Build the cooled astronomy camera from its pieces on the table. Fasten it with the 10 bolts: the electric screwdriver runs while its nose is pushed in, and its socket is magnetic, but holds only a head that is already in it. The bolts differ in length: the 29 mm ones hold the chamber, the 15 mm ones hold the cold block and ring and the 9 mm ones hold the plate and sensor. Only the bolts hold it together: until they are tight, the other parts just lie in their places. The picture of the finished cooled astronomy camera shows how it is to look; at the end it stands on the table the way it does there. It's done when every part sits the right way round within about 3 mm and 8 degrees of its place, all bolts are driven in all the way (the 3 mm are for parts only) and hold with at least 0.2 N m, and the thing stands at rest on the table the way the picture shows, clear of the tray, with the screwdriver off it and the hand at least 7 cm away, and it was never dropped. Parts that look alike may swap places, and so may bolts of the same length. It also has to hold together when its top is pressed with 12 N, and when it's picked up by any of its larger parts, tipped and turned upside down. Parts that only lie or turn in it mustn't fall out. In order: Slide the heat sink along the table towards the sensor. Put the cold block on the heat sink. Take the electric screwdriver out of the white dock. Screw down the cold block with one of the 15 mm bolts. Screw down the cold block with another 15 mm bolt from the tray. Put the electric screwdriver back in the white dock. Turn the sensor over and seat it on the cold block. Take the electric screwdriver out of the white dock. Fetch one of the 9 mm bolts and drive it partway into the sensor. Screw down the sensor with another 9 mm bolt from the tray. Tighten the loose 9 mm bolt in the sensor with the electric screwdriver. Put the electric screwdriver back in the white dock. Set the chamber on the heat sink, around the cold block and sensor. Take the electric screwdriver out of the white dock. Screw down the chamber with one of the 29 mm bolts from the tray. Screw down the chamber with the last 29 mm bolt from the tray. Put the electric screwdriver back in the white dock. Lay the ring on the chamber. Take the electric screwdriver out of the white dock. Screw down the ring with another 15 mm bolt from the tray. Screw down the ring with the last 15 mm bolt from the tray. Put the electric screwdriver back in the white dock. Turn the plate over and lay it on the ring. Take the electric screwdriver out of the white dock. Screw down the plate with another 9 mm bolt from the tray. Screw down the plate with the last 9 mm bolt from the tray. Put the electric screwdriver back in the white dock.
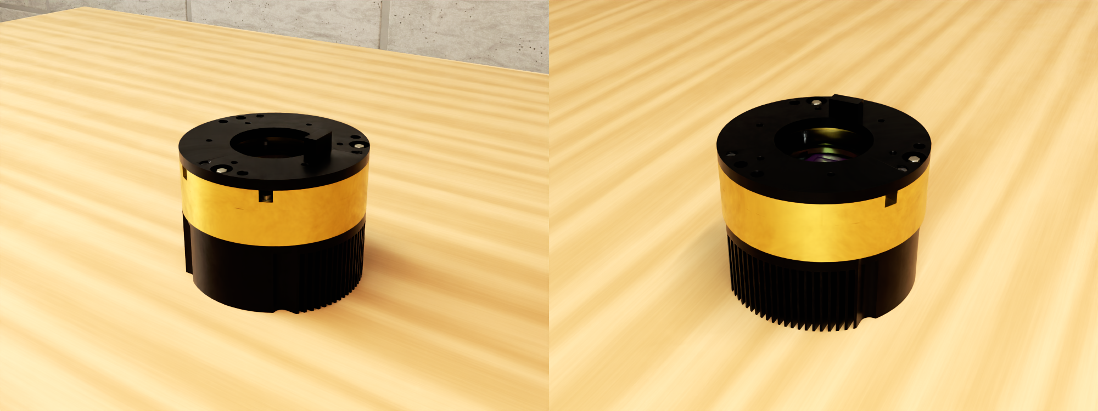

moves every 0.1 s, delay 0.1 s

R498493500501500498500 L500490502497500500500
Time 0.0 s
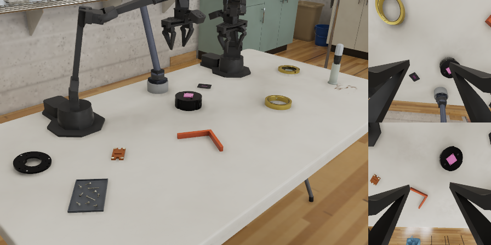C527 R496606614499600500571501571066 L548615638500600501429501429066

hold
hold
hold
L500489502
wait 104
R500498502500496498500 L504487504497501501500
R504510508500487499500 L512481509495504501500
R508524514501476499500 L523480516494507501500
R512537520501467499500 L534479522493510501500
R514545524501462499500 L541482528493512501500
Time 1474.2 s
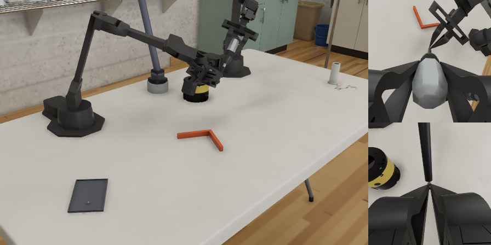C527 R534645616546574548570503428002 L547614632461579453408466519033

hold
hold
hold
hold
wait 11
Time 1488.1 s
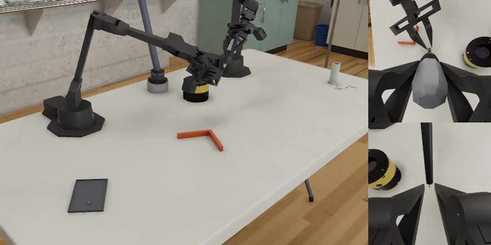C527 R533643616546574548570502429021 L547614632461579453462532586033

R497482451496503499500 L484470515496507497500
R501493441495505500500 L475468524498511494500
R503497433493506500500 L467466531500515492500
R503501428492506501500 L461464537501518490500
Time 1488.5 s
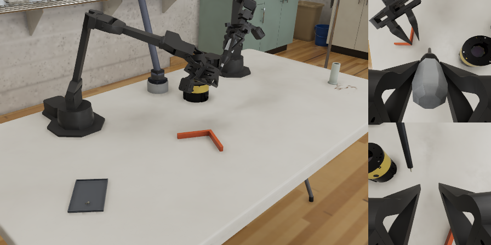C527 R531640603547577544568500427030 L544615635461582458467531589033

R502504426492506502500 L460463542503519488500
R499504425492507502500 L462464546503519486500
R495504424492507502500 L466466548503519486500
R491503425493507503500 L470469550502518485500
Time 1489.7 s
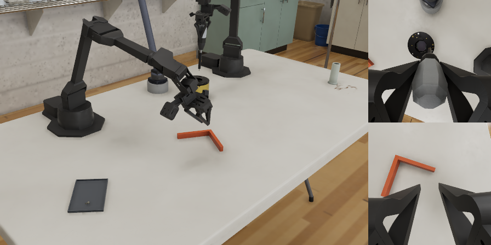C527 R519649539541590517552492415030 L518612672495600497529505596033

R463504437495507505500 L501496507
R460503439495507506500 L502493504495501502500
R458502440495507506500
R454501441495507506500
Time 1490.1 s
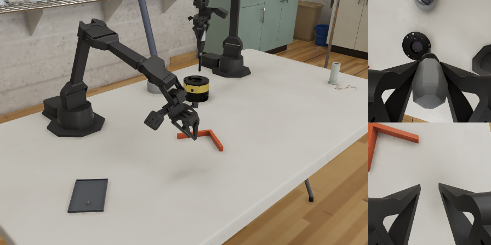C527 R508652520535593510547491412030 L518616674498600498531502595033

R451500442496508506500
R448500443496508507500
R447501444497508507500
R447501447497507507500
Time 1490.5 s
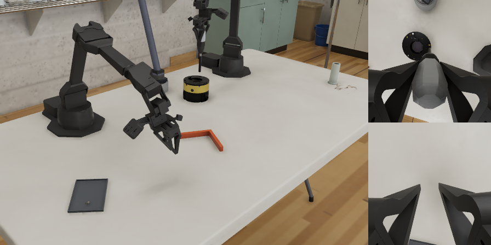C527 R493655502528596504540492409030 L518616674498600498532503595033

R446500451497507507500
R444499455498507507500
R441499458498508507500
R438500460498508507500
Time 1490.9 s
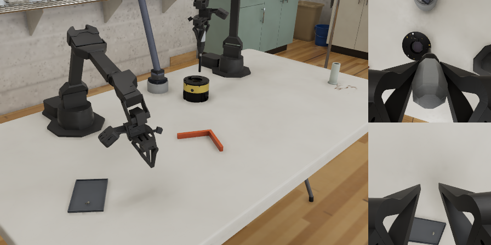C527 R476657488520598500534493406030 L518616674498600498532503595033

R435500461498508508500
R433499463499508508500
R432498466500508508500
R437499471500508507500
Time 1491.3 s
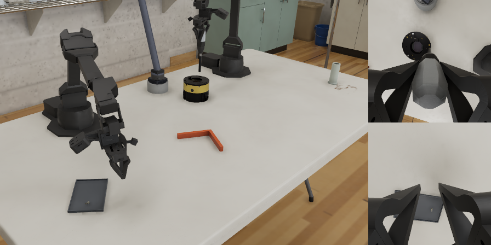C527 R457659476511599499527496404030 L518616674498600498532503595033

R445502475499507506500
R457508481499506504500
R470515487499504503500
R481516492499503502500
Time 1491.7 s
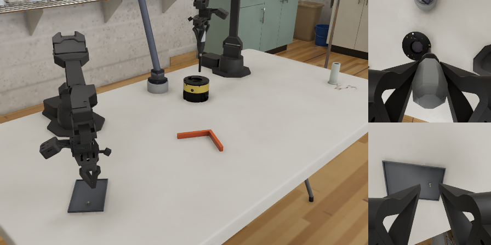C527 R439662469504600500519499402030 L518616674498600498532503595033

R489515496
R494511498
hold
hold
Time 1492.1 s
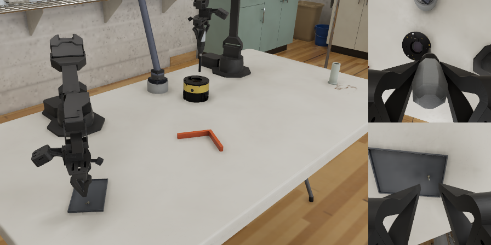C527 R435667467502600500517499401030 L518616674498600498532503595033

R498498498499500500500
hold
hold
hold
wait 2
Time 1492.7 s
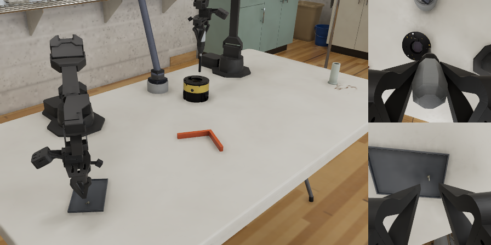C527 R434668467502600500517500401030 L518616674498600498532503595033

hold
hold
hold
hold
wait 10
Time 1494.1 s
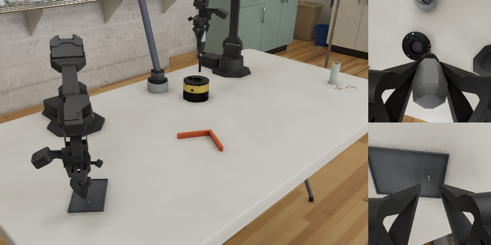C527 R434668467502600500517500401030 L518616674498600498532503595033

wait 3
L502486502
L503488501
L503490501
L504491501
L504491502
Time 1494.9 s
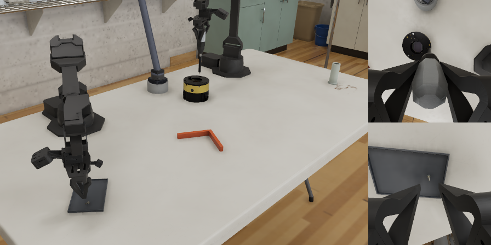C527 R434668467502600500517500401030 L518617674498600497532503595033

L504490502
hold
hold
hold
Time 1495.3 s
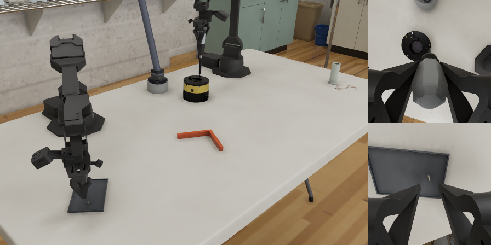C527 R434668467502600500517500401030 L518618674498600498532503595033

hold
hold
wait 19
L502486503
L502487503
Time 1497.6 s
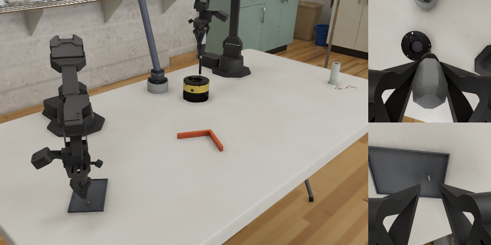C527 R434668467502600500517500401030 L518618674498600497532503595033

hold
L501486503
hold
hold
hold
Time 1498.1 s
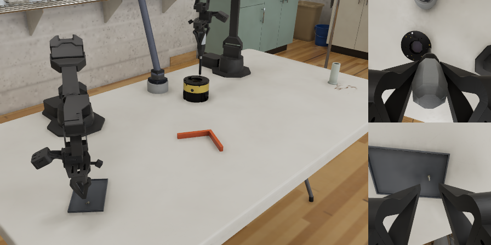C527 R434668467502600500517500401030 L518619674498600497532503595033

hold
hold
hold
hold
hold
hold
hold
hold
hold
hold
hold
hold
L501485503
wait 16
L501486503
hold
L501487503
L501487503
L501487503
L501487503
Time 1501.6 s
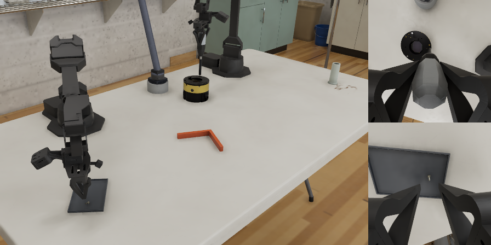C527 R434669467502600500517500401030 L518620674498600497532503595033

L501487503
L501488503
hold
L501487503
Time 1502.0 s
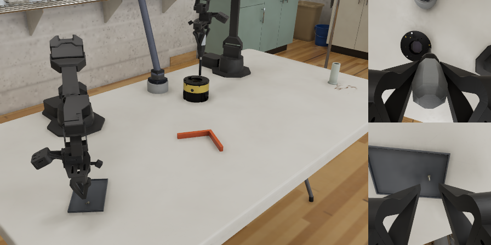C527 R434669467502600500517500401030 L518620674498600497532503595033

hold
hold
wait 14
L501487502
L501489502
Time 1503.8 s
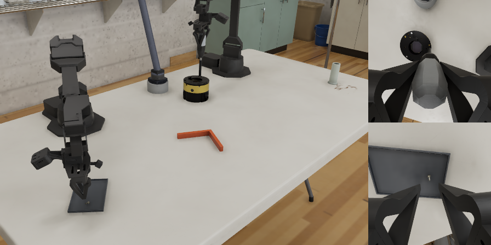C527 R434669468502600500517500401030 L518621674498600497532503595033

L501491502
L501492502
R500494498 L501494502
hold
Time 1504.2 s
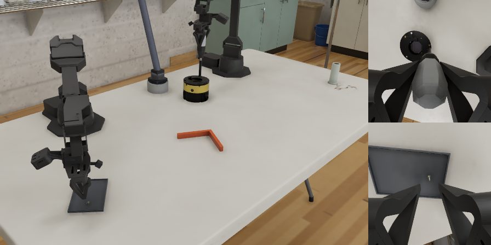C527 R434669468502600500517500401030 L518621674497600497532504595033

L500494501
L500494501
hold
L500494501
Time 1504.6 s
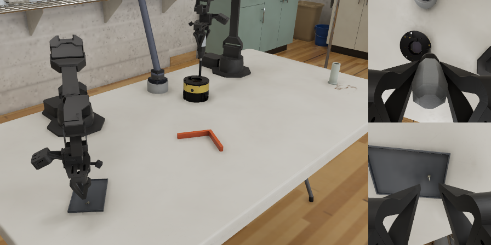C527 R434669468502600500517500401030 L519622674497600496532505595033

L500495501
hold
hold
hold
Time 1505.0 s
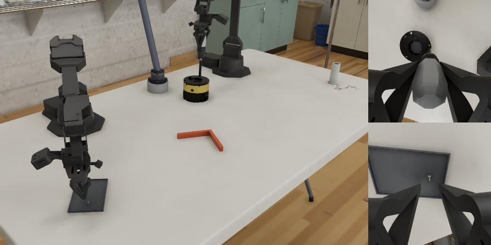C527 R434669468502600500517500401030 L519622674497600496532505595033

L500495501
hold
hold
hold
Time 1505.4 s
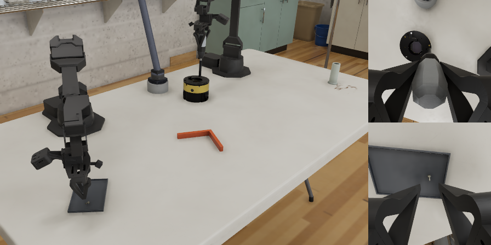C527 R434669468502600500517500401030 L519622675497600496532505595033

hold
L500495501
hold
hold
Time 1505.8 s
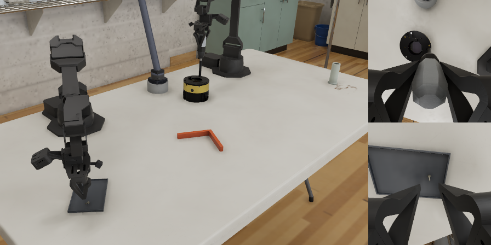C527 R434669468502600500517500401030 L519622675497600496532505595033

L500495500
hold
L500496500
hold
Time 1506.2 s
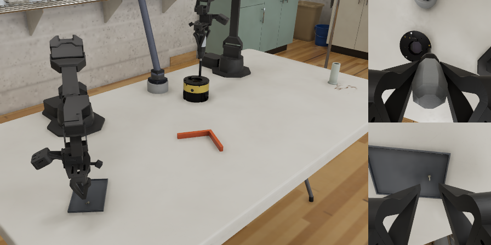C527 R434669468502600500517500401030 L519622675497600495532505595033

hold
hold
L500496500
hold
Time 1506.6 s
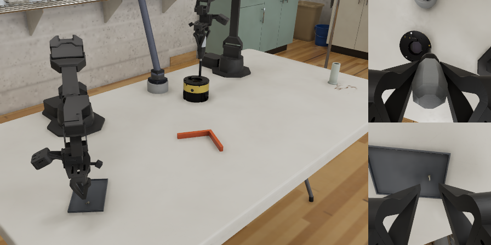C527 R434669468502600500517500401030 L519622675497600495532505595033

hold
L500496500
hold
hold
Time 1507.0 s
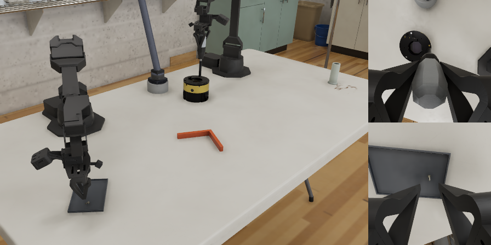C527 R434669468501600500517500401030 L519622675497600495532505595033

L500496500
hold
hold
hold
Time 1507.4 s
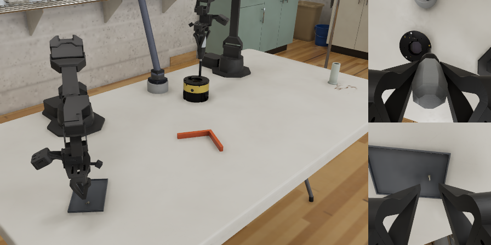C527 R434669468501600500517500401030 L519623675497600495532505595033

L500496500
hold
hold
hold
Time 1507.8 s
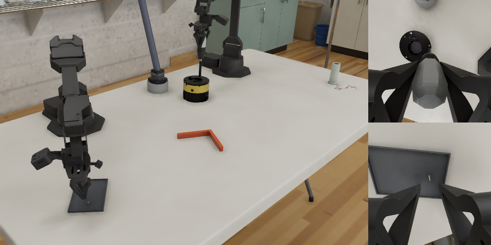C527 R434669468501600500517500401030 L519623675497600495532505595033

L500496500
hold
hold
hold
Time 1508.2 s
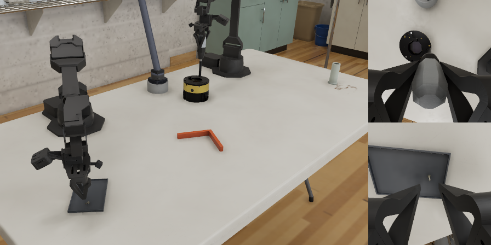C527 R434669468501600500517500401030 L519623675497600495531505595033

hold
hold
L500496500
hold
hold
hold
hold
hold
hold
hold
hold
hold
hold
hold
hold
L500495500
hold
hold
hold
L500496500
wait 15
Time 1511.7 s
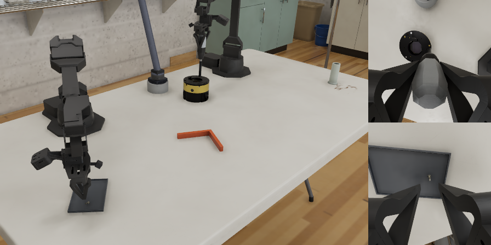C527 R434669468501600501517500401030 L519623675497600495531506595033

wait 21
L500492499
L500487498
L500481498
L501477497498500502500
L502473494498499503500
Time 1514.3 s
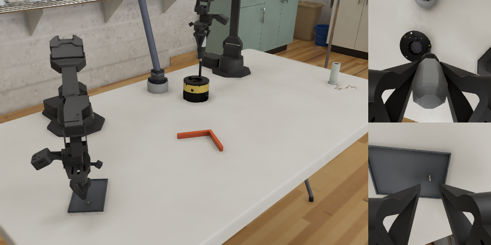C527 R434669468501600501517500401030 L519622675497600495532505595033

L502470490498497505500
L504472480496495509500
L508476469494492513500
L514481458492488517500
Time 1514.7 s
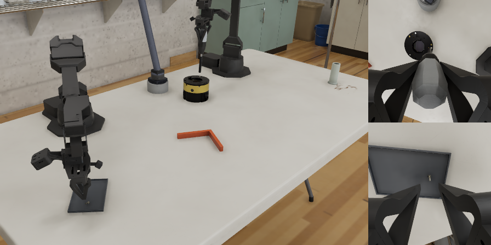C527 R434669468501600501517500401030 L519615672493600495529507595033

L519485449490485519500
L524490447490484520500
L527494449490484519500
L528497452490484517500
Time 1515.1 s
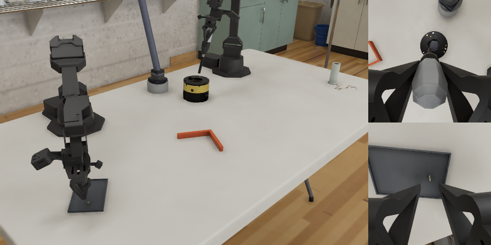C527 R434669468501600501517500401030 L524613659477596486514517597033

L529497455489484516500
L531499457489484514500
L535501458488483514500
L536501461489483512500
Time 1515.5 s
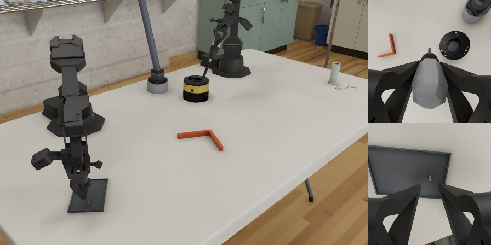C527 R434669468501600501517500401030 L533614645465590472494528596033

L536500466490484511500
L530499475492488508500
L523499483493491506500
L514497489
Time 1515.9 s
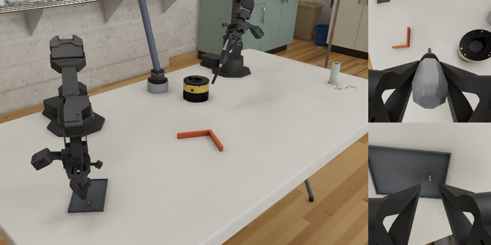C527 R434669468501600501517500401030 L544616634462582458475535590033

hold
hold
hold
hold
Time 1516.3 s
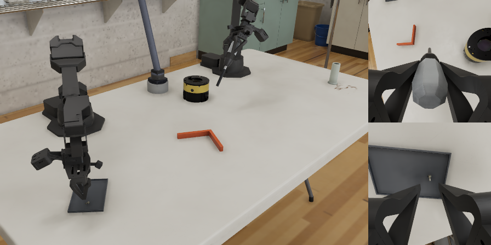C527 R434669468501600501517500401030 L548617632462580454471536588033

hold
hold
hold
hold
hold
hold
hold
L500493499
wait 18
R500492497498500500480
R501497497
R502505498
